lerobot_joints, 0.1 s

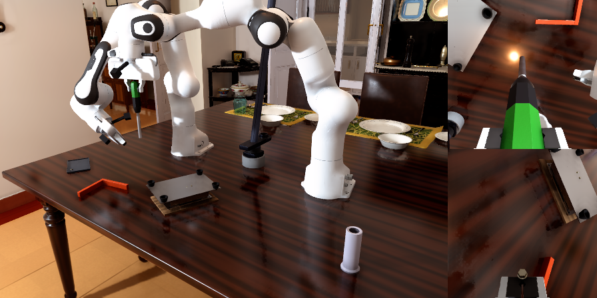R joints -24 7 -1 147 43 72 -22, 393 -386 140, -18 80 -58, 63 54 56, 2. L joints 44 26 19 77 -10 78 77, 421 -227 385, 3 1 -100, 23 -97 0, 28. Camera 1250 854 632, -73 -59 -35, -63 78 -2
{"right_j1.pos": -23.6, "right_j2.pos": 7.2, "right_j3.pos": -1.1, "right_j4.pos": 147.3, "right_j5.pos": 43.2, "right_j6.pos": 72.1, "right_j7.pos": -22.1, "right_grip.pos": 2, "left_j1.pos": 44.4, "left_j2.pos": 25.6, "left_j3.pos": 19.0, "left_j4.pos": 76.9, "left_j5.pos": -9.8, "left_j6.pos": 78.4, "left_j7.pos": 76.8, "left_grip.pos": 35}

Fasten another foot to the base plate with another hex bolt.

{"right_j1.pos": -23.2, "right_j2.pos": 8.9, "right_j3.pos": -0.5, "right_j4.pos": 147.5, "right_j5.pos": 49.8, "right_j6.pos": 76.5, "right_j7.pos": -12.4, "right_grip.pos": 0, "left_j1.pos": 44.4, "left_j2.pos": 25.6, "left_j3.pos": 19.0, "left_j4.pos": 76.8, "left_j5.pos": -9.8, "left_j6.pos": 78.5, "left_j7.pos": 76.8, "left_grip.pos": 0}
